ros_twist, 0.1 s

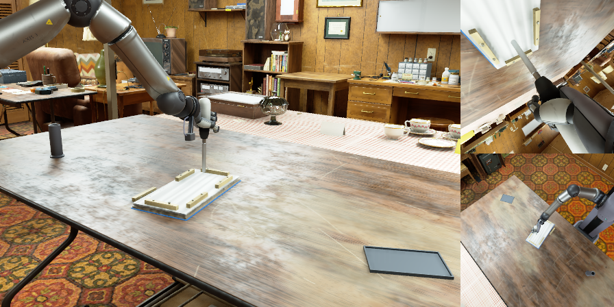R 648 -379 182, 83 -52 -20, 42 82 -39, 0, tips 31 55 85, 17 30 59, 5 28 61, -8 28 59. Base. Camera -295 -1114 438, 77 58 -27, 60 -80 1

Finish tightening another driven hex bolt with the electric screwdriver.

twist: {linear: {x: 0.013, y: -0.096, z: 0.001}, angular: {x: 0.00, y: 0.00, z: 0.00}}
gripper: {position: 0.000}
thumb: {thumb_x: 0.000, thumb_y: 0.000, thumb_z: 0.000}
index: {index_x: 0.000, index_y: 0.000, index_z: 0.000}
middle: {middle_x: 0.000, middle_y: 0.000, middle_z: 0.000}
ring: {ring_x: 0.000, ring_y: 0.000, ring_z: 0.000}
cmd_vel: {linear: {x: 0.000, y: 0.000}, angular: {z: 0.00}}
